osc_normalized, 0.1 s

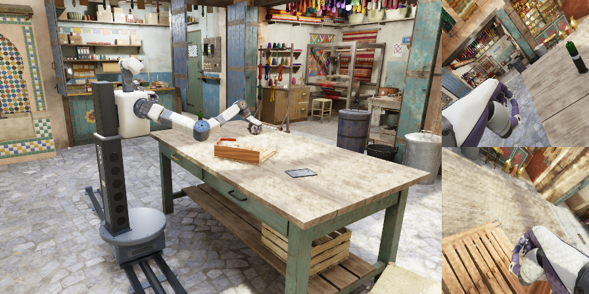R 632 -558 130, -1 0 -100, 70 -71 0, 0, tips 18 40 106, 19 53 107, 6 43 70, -10 41 63, -22 40 57. L 480 461 252, 42 -7 -91, -89 16 -42, 0, tips 18 -40 106, 20 -51 108, 7 -44 64, -10 -42 57, -21 -41 52. Base. Camera -756 -1852 609, 62 73 -28, 76 -65 -1

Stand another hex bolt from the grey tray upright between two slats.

[0.053, 0.043, -0.011, 0.002, 0.007, -0.110, 1.00, 0.000, 0.000, 0.000, 0.000, 0.000, 0.000, 0.000, 0.000, 0.000, 0.000, 0.000, 0.000, 0.000, 0.000, 0.000, 0.000, 0.000, 0.000, 0.000, 0.000, 0.000, 1.00, 0.000, 0.000, 0.000, 0.000, 0.000, 0.000, 0.000, 0.000, 0.000, 0.000, 0.000, 0.000, 0.000, 0.000, 0.000, 0.000, 0.000, 0.000]
